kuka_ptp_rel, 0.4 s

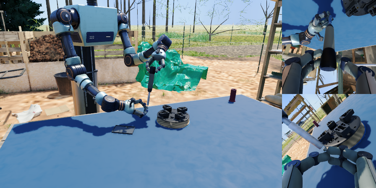R joints 10 -1 59 85 -55 21, 563 -33 839, 50 83 -25, 62 -55 -57, 0, tips 0 -7 128, 12 5 130, -12 5 130. L joints 23 -6 100 44 -102 -145, 552 31 1059, 19 -75 -64, 96 27 -3, 26, tips 0 22 145, 12 -21 146, -12 -21 146. Torso joints 796. Base. Camera 1229 -867 1289, -62 72 -32, 76 65 0

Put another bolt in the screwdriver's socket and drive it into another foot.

R: PTP_REL {A1 -0.08, A2 -0.27, A3 0.19, A4 0.20, A5 0.03, A6 -0.24}
R: GRIP(0.5)
L: GRIP(11.2)
